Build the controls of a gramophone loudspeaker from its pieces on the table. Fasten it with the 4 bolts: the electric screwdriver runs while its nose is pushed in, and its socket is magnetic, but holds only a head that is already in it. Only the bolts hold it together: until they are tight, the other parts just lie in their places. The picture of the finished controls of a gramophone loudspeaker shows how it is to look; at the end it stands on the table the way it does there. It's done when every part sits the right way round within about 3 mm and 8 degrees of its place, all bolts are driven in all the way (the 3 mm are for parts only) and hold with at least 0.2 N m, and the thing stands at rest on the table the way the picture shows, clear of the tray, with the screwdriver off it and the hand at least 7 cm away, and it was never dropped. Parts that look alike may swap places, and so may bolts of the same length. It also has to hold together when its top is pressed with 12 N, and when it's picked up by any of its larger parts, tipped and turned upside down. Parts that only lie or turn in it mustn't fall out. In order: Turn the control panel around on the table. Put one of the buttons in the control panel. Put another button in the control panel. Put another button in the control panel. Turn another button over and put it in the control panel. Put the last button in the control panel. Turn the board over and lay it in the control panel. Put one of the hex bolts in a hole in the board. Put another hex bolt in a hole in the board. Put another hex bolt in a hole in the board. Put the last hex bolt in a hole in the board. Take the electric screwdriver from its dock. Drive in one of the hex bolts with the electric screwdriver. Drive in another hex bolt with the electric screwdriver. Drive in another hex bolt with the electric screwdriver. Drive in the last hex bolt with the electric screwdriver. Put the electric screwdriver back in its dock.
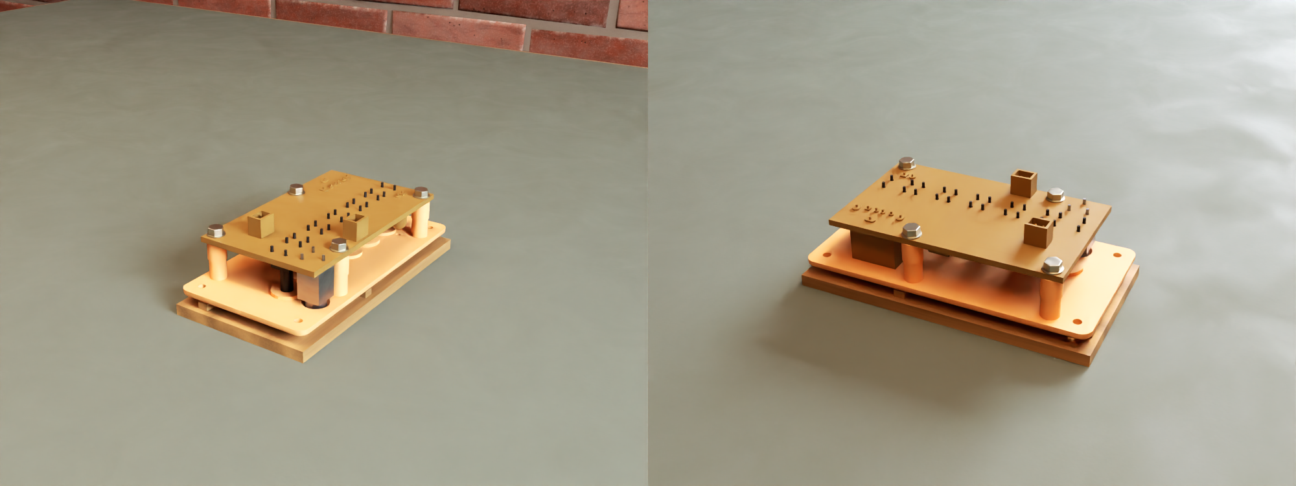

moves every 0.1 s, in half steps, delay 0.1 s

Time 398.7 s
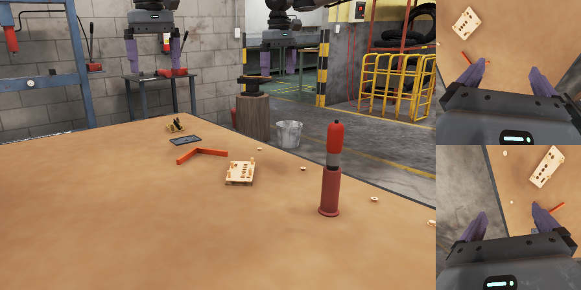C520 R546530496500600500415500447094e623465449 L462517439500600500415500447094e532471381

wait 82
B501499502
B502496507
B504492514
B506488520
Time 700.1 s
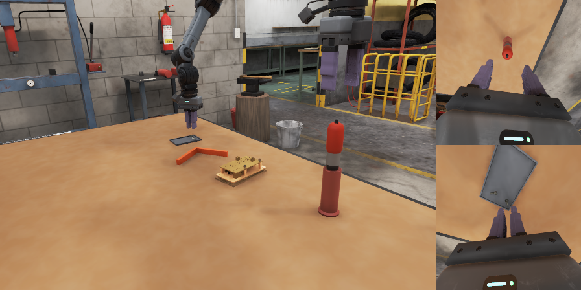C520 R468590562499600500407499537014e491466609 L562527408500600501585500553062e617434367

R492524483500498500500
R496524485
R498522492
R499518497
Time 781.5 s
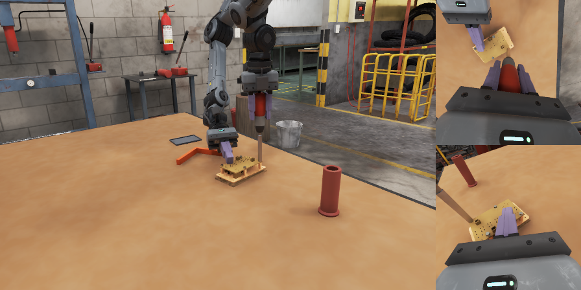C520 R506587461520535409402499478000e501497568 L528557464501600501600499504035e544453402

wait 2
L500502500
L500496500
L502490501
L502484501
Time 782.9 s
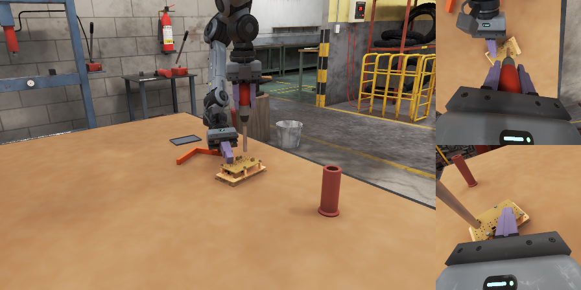C520 R506587461520536409402499478000e501497568 L516550471501600500600499504035e538450410

L491500503
hold
hold
hold
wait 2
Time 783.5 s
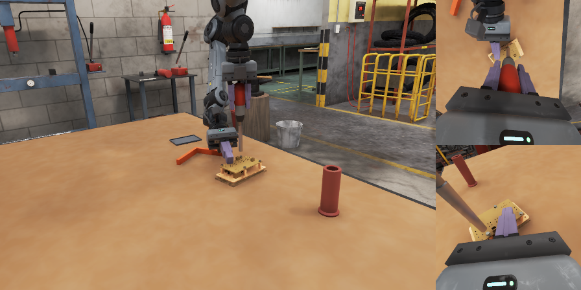C520 R506587461520535409402499478000e501497568 L514550472501600500600499504035e537450410

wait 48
L500502500
L500508500
L500512500
L502514501
L502514501
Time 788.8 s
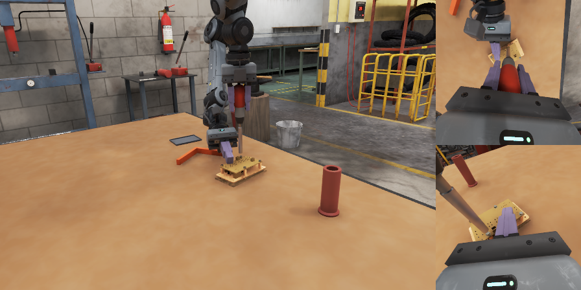C520 R506587461520535409402499478000e501497568 L514553472501600500600499504035e537451411

L502512501
L502508501
L502508501
L502510501
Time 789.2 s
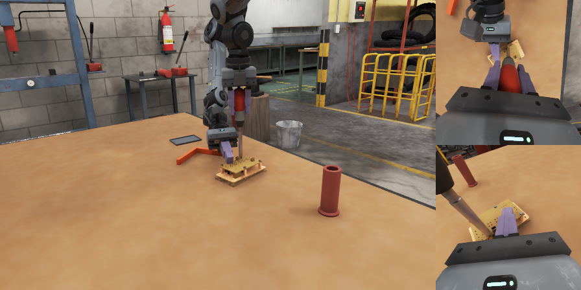C520 R506587461520536409402499478000e501497568 L514555472501600501600499504035e537452411

L502510501
L503510499
L504512498
L502512497
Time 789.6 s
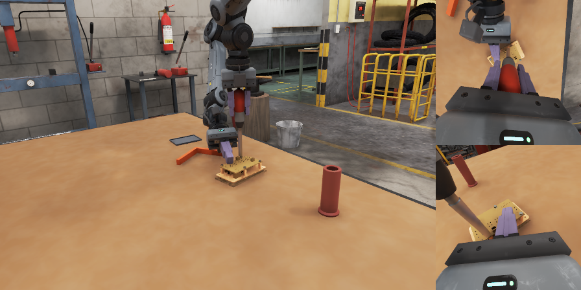C520 R506587461520535409402499478000e501497568 L514555472501600502600499504035e538452411

L501514496
L500516500
hold
hold
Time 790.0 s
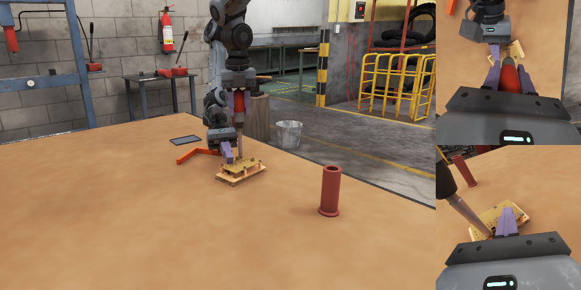C520 R506587461520535409402499478000e501497568 L514555472501600501600498504035e537453412

L502516497
hold
hold
hold
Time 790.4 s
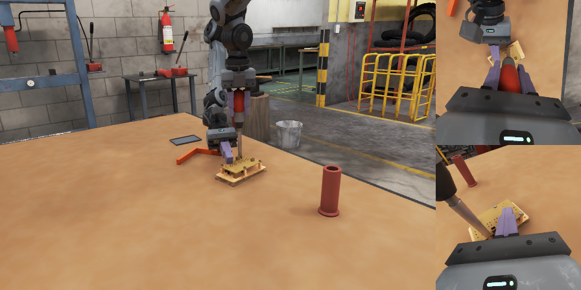C520 R506587461520535409402499478000e501497568 L514556473502600502600498504035e538453412

hold
hold
L507516500
hold
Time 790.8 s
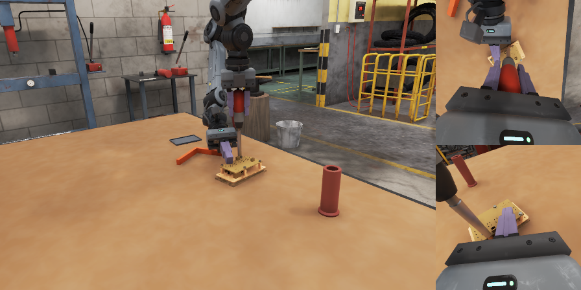C520 R506587461520535409402499478000e501497568 L514556473502600502600498504035e538453412

hold
L501516503
hold
hold
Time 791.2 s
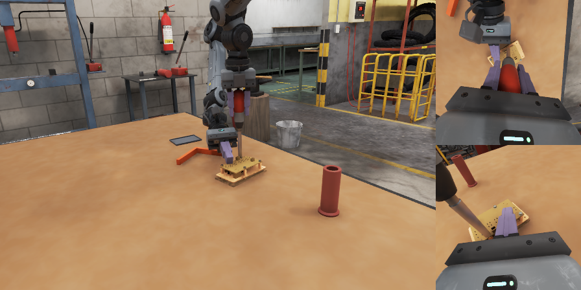C520 R506587461520535409402499478000e501497568 L514556473502600502600498504035e537453412

hold
hold
hold
hold
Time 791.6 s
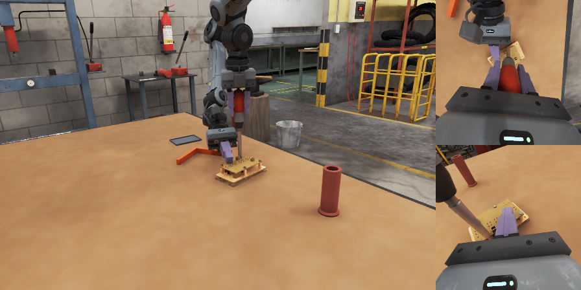C520 R506587461520535409402499478000e501497568 L514556473502600502600498504035e538453412

hold
hold
hold
hold
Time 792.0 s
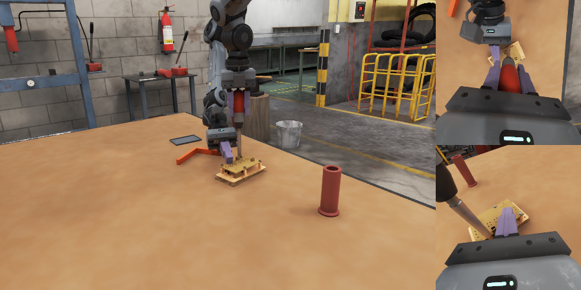C520 R506587461520536409402499478000e501497568 L514556473502600502600498504035e538453411

hold
hold
hold
hold
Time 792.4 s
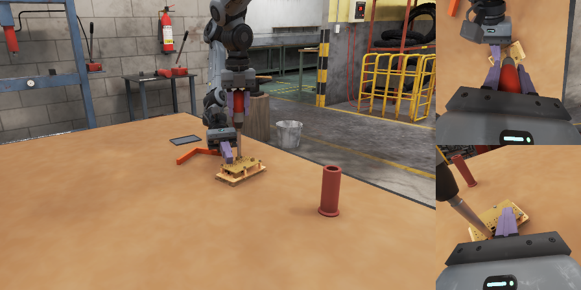C520 R506587461520536409402499478000e501497568 L514556473501600502600499504035e538453411

hold
hold
hold
hold
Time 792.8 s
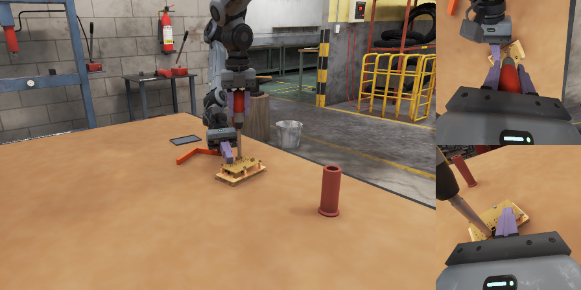C520 R505587461520536409402499478000e501497568 L514556473501600502600499504035e538453411

L503516492496500502500
hold
hold
hold
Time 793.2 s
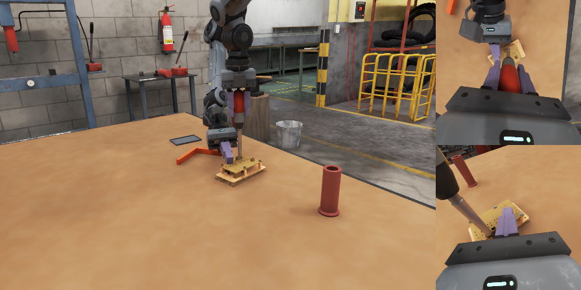C520 R505587461520536409402499478000e501497568 L513556473500600502600500504035e538453411

hold
hold
hold
hold
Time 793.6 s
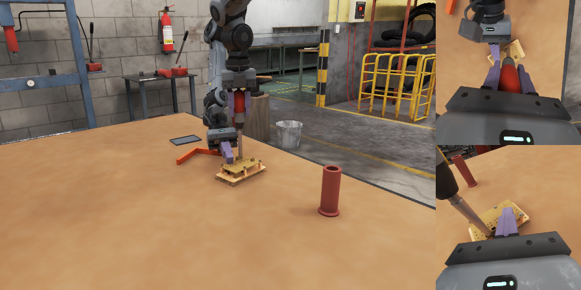C520 R505587461520536409402499478000e501497568 L513556472500600501600500504035e538453411

hold
hold
hold
L506514499
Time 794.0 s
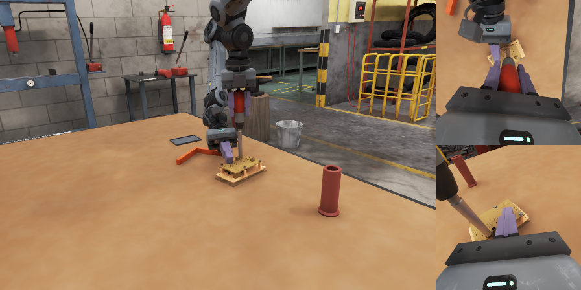C520 R506587461520536409402499478000e501497568 L514556473501600501600499504035e538453411

L504512493
L499510497
L502506504
L506502499
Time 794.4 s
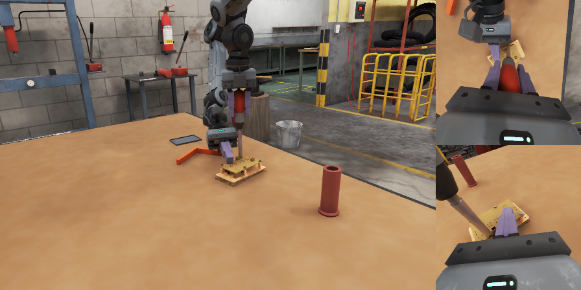C520 R506587461520536409402499478000e501497568 L514556472500600501600500504035e538453411

L502498497
L499498497
L500498500
hold
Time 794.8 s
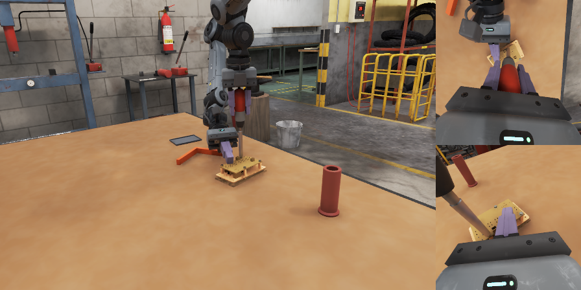C520 R506587461520536409402499478000e501497568 L514555472501600501600499504035e538452411

L499498497
hold
L502500497
L506500499
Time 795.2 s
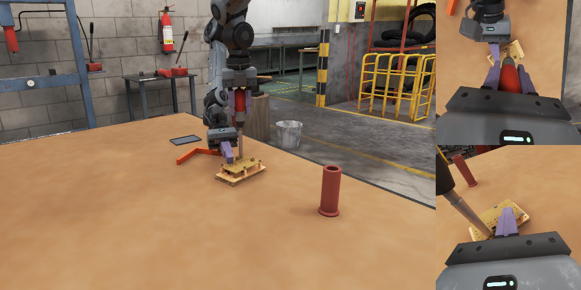C520 R506587461520536409402499478000e501497568 L514555471501600501600499504035e538452411

L507500504
L503500507
L500500507
L498500506
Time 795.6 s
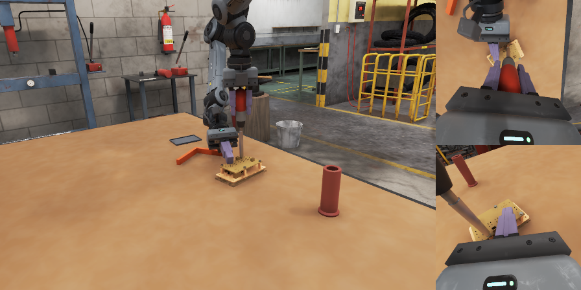C520 R506587461520536409402499478000e501497568 L515555472500600500600500504035e538452411

L497500505
L494500501
L494500498
L496500495
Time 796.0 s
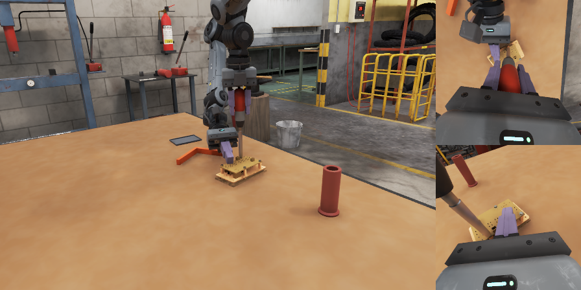C520 R506587461520536409402499478000e501497568 L514555472501600500600499504035e537452412

L498500492
L503500492
L509500497
L511500502
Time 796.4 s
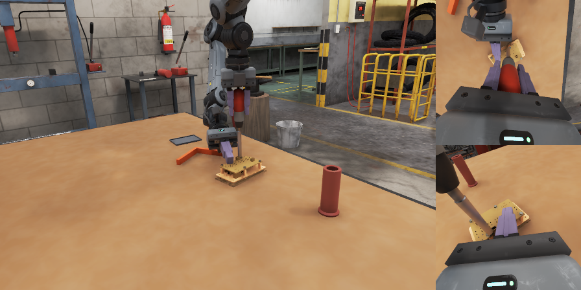C520 R506587461520536409402499478000e501497568 L514555471500600501600500504035e538452410

L508500506
L503500509
L501502510
L496502509
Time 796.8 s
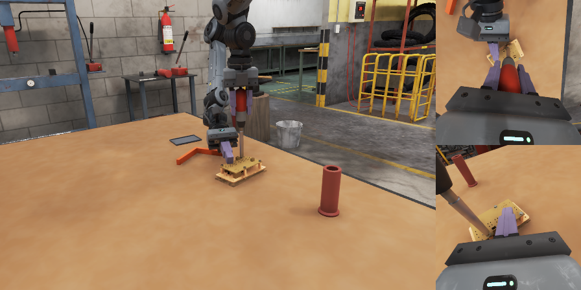C520 R506587461520536409402499478000e501497568 L515555472500600500600500504035e537452411

L494502506
L493500503
L493498500
L494496498
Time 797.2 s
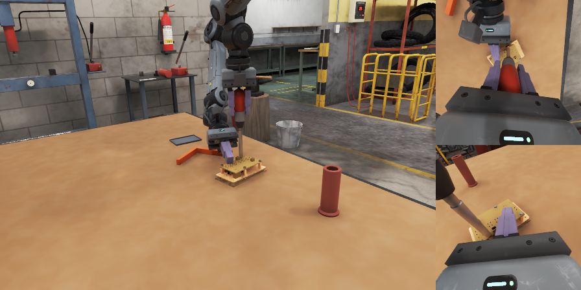C520 R506587461520535409402499478000e501497568 L514555472502600500600498504035e537452413

L497498498
L498498499
L500498500
L500498500
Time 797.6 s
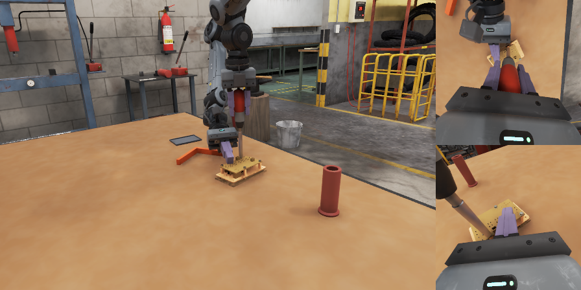C520 R506587461520535409402499478000e501497568 L514555472502600501600498504035e537452412

L503500499
L503502499
L502502501
L500504500
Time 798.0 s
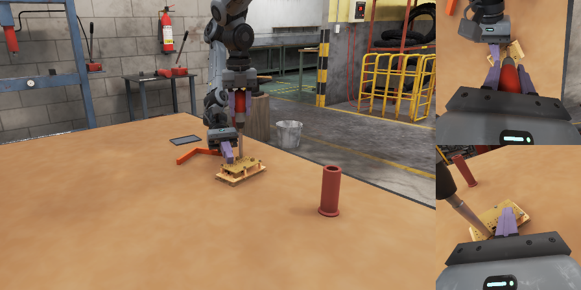C520 R506587461520535409402499478000e501497568 L514556472501600501600499504035e538452411

L500508500
L500510500
L502510501
L502510501
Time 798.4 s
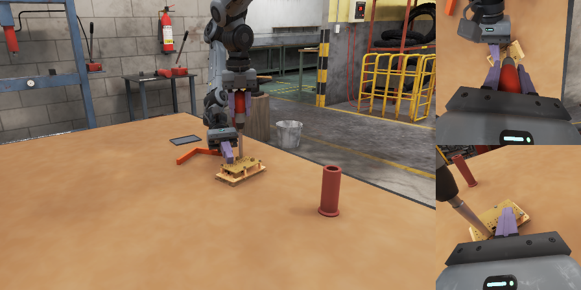C520 R506587461520535409402499478000e501497568 L514556472501600501600499504035e538453412

hold
L503508499
hold
hold
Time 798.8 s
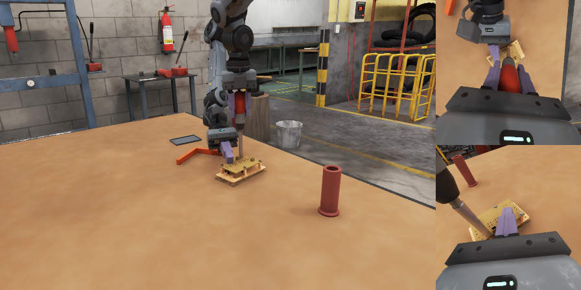C520 R506587461520535409402499478000e501497568 L514557472501600501600499504035e538453412

hold
hold
hold
hold
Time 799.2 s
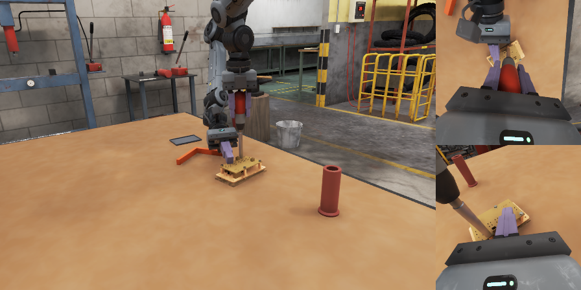C520 R506587461520535409402499478000e501497568 L514557472501600501600499504035e538453412

hold
hold
hold
hold
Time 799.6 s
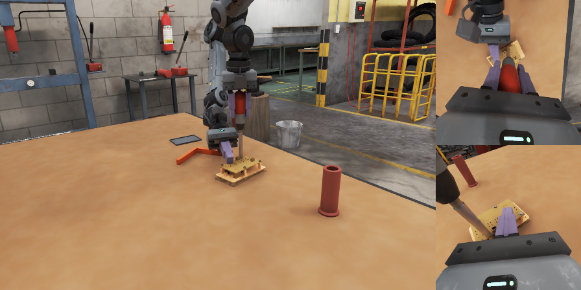C520 R506587461520535409402499478000e501497568 L514557472501600501600499504035e538453412

hold
hold
hold
hold
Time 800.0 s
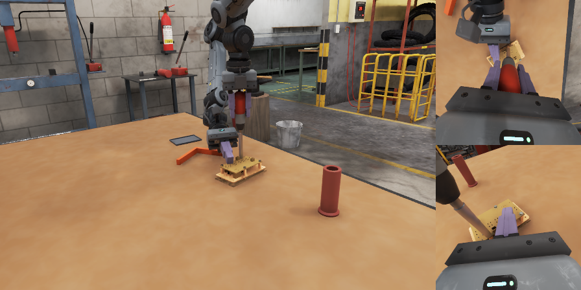C520 R506587461520535409402499478000e501497568 L514557472501600501600499504035e538453412

hold
L500506500
hold
hold
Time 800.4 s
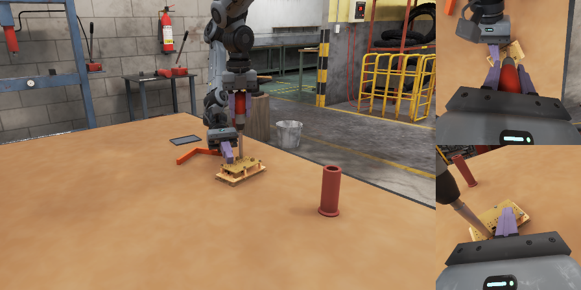C520 R506587461520535409402499478000e501497568 L514557472501600501600499504035e538453412

hold
hold
hold
hold
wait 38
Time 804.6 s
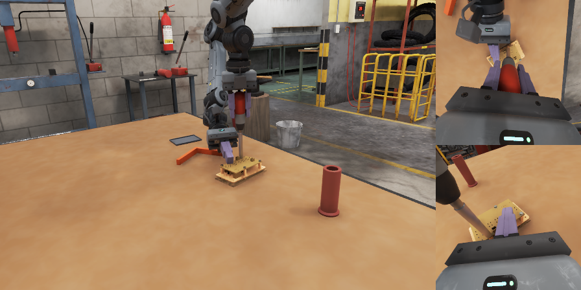C520 R506587461520535409402499478000e501497568 L514557472501600501600499504035e538453412

hold
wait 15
L503502499
L503498499
L500492500
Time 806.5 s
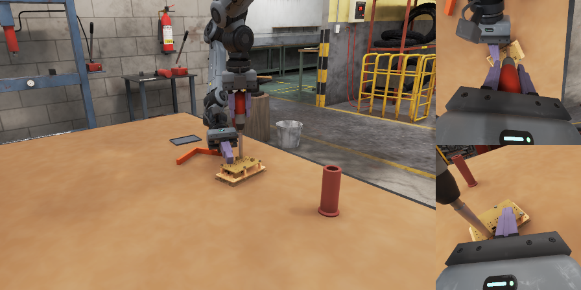C520 R506587461520535409402499478000e501497568 L514556472501600501600499504035e538453412

L500482500
L500464500
L500452500
R501512506 L503442499
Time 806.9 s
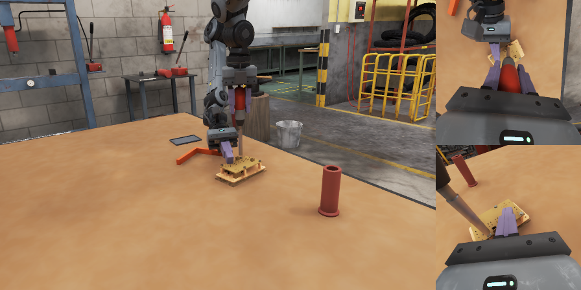C520 R506587461520535409402499478000e501497568 L514551472500600501600500504035e537449410

R501508506 L506436494e492448487
R503504507 L515442481500496500500e497438479
R500496507 L526452464500492500500
R499482512 L541466446501486498500
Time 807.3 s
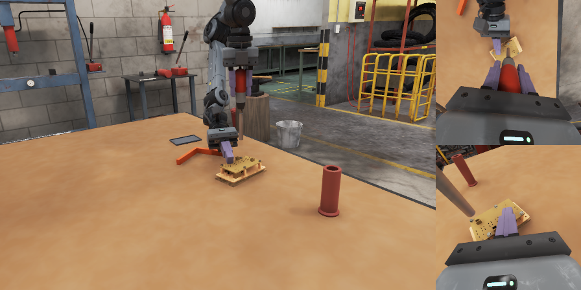C520 R506587462520537409402499478000e500496569 L516538469500600501600500506035e538438404

R495468518 L551478431499484497500
R491460535 L556484422498482499500
R488456550500500500540 L559486419500480500500
R489456560500500500540 L560488417500482500500
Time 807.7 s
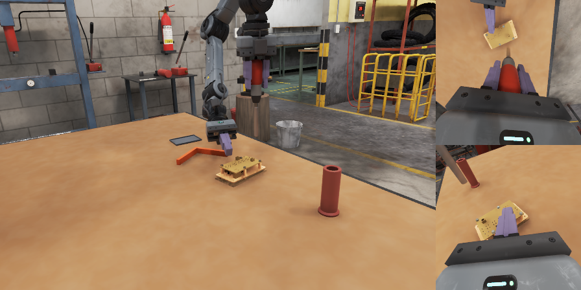C520 R505579468519538409402499479000e495490580 L528533453500600500598500519035e552435388

R488456562500500500540 L558488416500482500500
R485456567500500500540 L557490418500482500500e593480439
R484456568498500499540 L560490417498480499500
R486458568498500499539 L560490417498480499500
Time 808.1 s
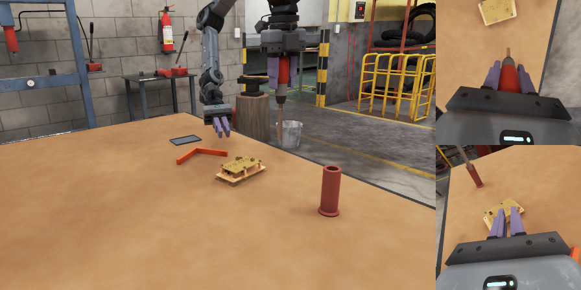C520 R501570482519538410402499479028e492480595 L541531435500600501594500533035e573431373

R487460563 L559490414500482500500
R490470548 L558490416500482500500
R493482529 L556492419501482498500e620486481
R497492512e501488506 L548502431498484499500
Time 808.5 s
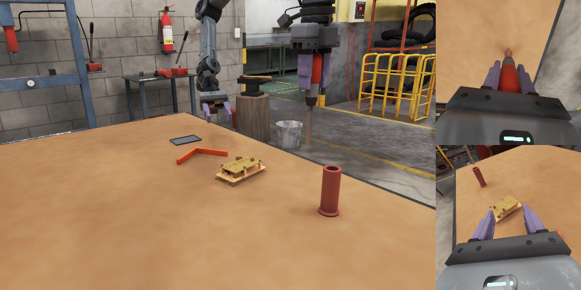C520 R499562495519538410402499479060e491473605 L555528416500600501588500547035e602428366

L536514449498488499500e573504498
Re503496492 L519534472500494500500
L509556489500498500500e502524501
L503562499
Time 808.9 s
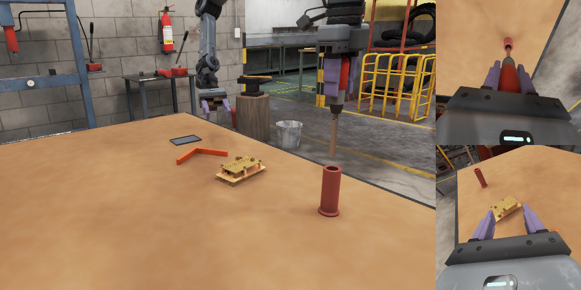C520 R498562495519538409402499479060e491472604 L561534407500600501585499553035e611431366

L496560499
L500566500
L500566500
L500564500
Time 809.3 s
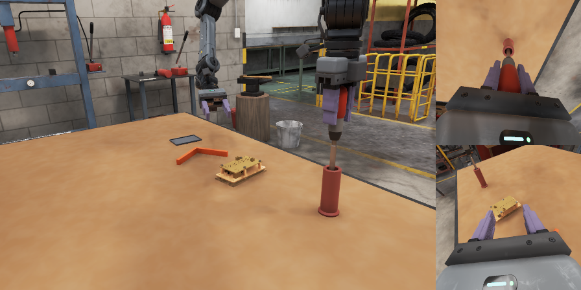C520 R498561496519538409402499479060e491472604 L561549407500600501585500553035e606438367

L500556500
L500540500e496526507
L501526498
L501520498
